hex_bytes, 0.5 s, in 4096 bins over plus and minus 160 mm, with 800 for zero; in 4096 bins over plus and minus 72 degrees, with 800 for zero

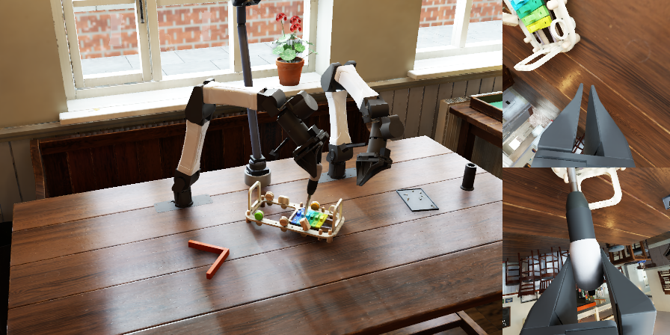R 185 734 1468, 64 71 -29, 41 0 91, 34. L 350 836 1593, -22 81 -55, 78 49 40, 10. Camera 952, 0 44 90, 100 1 0

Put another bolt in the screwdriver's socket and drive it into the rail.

87483A8987FA8037FEAE369BACB78C6CB7B4468DE8
